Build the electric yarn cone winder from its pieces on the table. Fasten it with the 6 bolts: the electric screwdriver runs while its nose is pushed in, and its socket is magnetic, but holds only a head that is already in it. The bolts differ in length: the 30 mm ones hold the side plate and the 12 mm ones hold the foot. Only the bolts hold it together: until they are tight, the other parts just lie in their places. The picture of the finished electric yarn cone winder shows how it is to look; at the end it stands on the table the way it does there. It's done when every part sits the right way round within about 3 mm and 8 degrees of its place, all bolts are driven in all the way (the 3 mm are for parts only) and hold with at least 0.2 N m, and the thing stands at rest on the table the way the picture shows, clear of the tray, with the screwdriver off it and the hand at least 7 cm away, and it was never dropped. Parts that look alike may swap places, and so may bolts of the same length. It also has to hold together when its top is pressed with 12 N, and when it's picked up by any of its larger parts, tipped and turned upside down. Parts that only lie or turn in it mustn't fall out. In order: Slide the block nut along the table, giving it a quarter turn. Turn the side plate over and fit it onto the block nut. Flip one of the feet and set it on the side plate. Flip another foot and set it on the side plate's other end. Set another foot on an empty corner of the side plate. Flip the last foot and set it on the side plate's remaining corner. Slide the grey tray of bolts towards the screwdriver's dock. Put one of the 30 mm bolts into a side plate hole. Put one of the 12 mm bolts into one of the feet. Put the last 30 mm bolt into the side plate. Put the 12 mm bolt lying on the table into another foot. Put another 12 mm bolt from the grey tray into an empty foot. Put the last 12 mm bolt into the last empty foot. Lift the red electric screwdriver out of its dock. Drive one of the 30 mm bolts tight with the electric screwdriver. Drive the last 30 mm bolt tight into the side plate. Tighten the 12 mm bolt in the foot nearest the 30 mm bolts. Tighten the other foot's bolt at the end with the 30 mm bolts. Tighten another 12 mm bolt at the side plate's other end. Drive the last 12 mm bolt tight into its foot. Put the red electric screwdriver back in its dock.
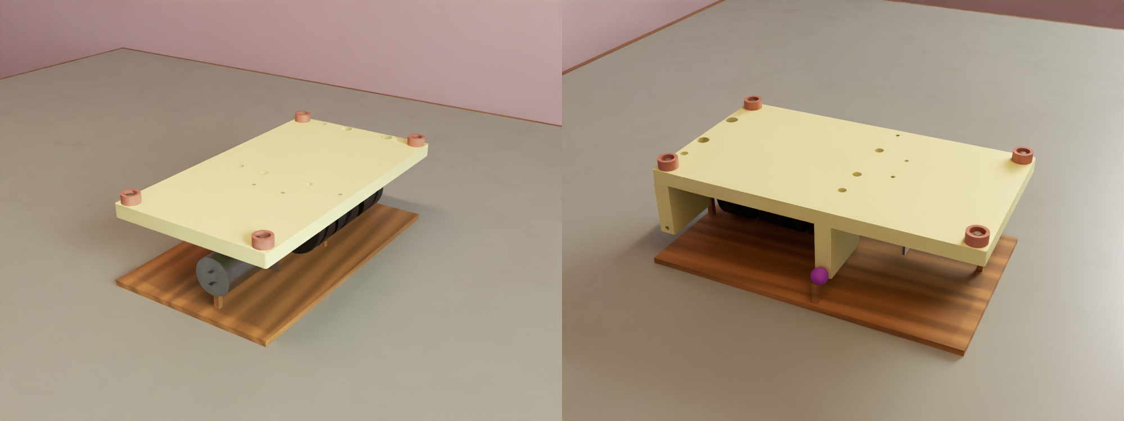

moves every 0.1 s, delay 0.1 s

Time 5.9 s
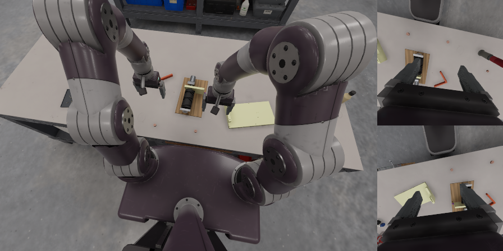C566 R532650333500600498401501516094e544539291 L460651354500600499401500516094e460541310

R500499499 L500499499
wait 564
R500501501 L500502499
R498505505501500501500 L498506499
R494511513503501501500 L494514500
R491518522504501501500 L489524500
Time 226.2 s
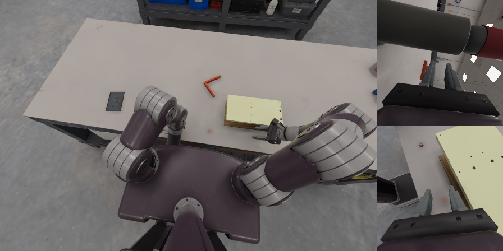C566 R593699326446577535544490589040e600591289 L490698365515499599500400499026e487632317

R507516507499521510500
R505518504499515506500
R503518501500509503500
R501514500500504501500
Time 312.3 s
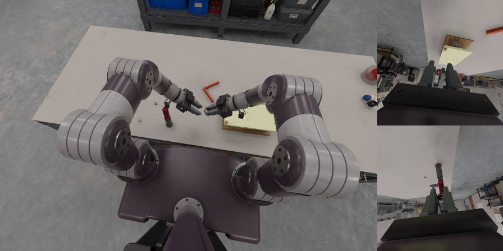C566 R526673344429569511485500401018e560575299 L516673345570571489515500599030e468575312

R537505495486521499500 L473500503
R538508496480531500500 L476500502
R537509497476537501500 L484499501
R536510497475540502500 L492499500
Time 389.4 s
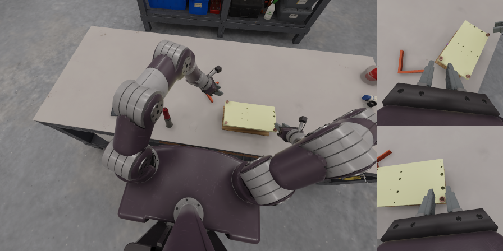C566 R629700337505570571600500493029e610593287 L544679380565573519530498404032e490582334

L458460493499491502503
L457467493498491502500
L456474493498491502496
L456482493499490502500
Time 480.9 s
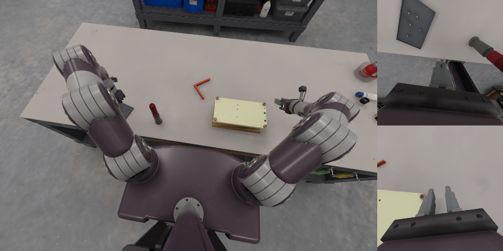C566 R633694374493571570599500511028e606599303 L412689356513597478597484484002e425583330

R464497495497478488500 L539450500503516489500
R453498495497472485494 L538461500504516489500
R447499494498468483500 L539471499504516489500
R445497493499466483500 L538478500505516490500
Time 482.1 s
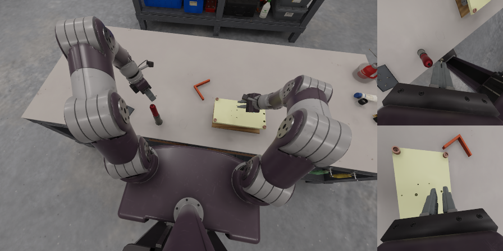C566 R572694367463583541500456590017e580588308 L460665357536592483552465422002e448559322

R445495492507463494500 L538507501509515491500
R445495492508463495497 L538515500509515491500
R446495492508464496500 L538523500510515491500
R447494493509464497500 L538532500510515491500
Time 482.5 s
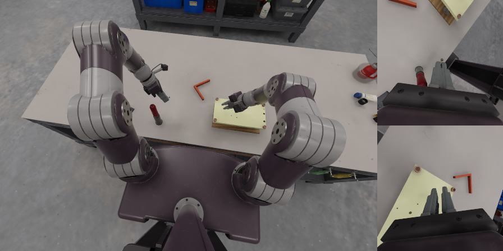C566 R550692363453584527451449571014e569586310 L476670358543589485529470409002e454562324

R447494493510463498500 L539541500510514491500e515532520
R449497493510465500497 L538548500510514492500
R452501494510470501500 L537552501511514492500
R459507496508478502500 L537550501512513492500
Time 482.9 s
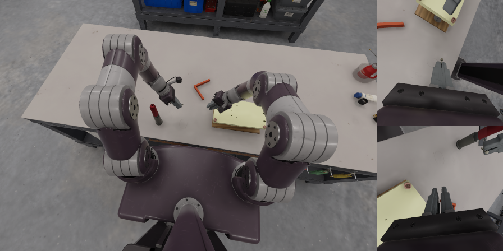C566 R528691361445582513423444531011e559587312 L492688358550585486506481402002e461575332

R468514497505486501500 L537546500513513492500
R478517500502494501500 L532536500511511493500
R485515501501498501500 L524524499508508495500
R491510500 L515513499505505497500
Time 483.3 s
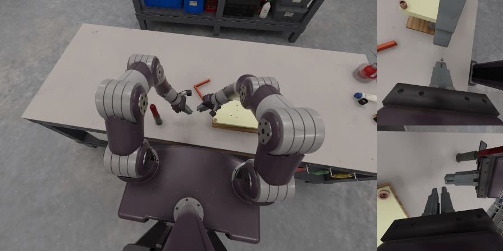C566 R516697360442581508420442513011e552593314 L506705359557582489487496401002e468594336

L507505499
hold
hold
hold
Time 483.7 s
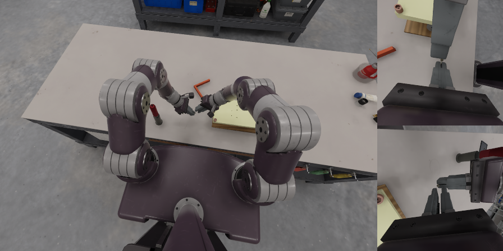C566 R514699360442581508420441513011e551596315 L509708359558581490484499401002e470598336

hold
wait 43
R499502500
R497506500
R496508500
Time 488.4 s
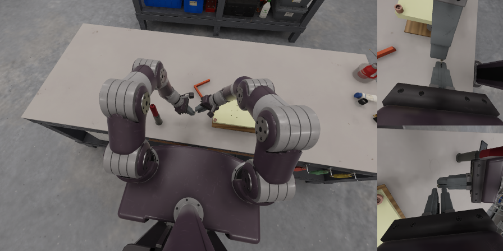C566 R514700361442581508420441513011e550596315 L509708359558581490484499401002e470598336

R497508500
R497506500
R497503499
R498501499
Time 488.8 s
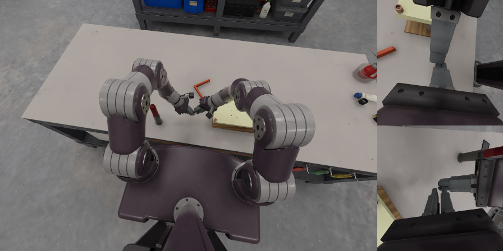C566 R512703361442581508420441513011e550599316 L509708359558581490484499401002e470598335

hold
hold
R500499499500500500489
hold
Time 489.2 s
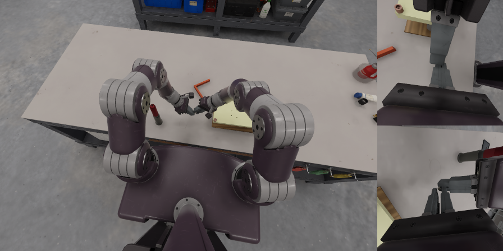C566 R512704361442581508420441513010e549600316 L509708359558581490484499401002e470598336

hold
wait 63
L500499499501500500514
L500499499501500500508
hold
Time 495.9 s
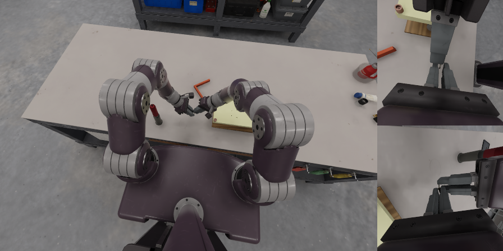C566 R512704361442581508420441513006e549600316 L509708359558581490484500401016e470598335

R503496499 L496495499502502500500
R507491498 L489488499504505501500
R512483497 L478476499508511501500
R517476496 L469465499512516502500
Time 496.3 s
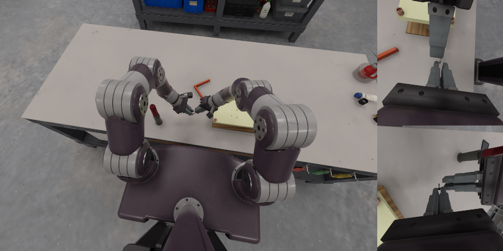C566 R514701360442581508420441513006e550598315 L505704358557582491479504402009e469595334

R527478496499500498500 L463455500514519502500
R536485497499500495500 L461449500513520503500
R544492499499500493500 L461446501513521503500
R549498500498499491500 L462447502513521503500
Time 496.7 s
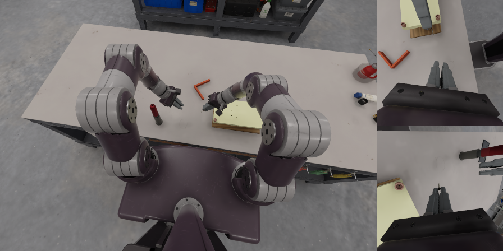C566 R527693360445583508418444513006e556590314 L490685359553585493454522414009e461579329

R551500500498500490500 L462453501512521503500
R551502500498500490500 L462461500512522504500
R551502500498500490500 L462471500512522504500
R552501499498500489500 L461480501512522504500
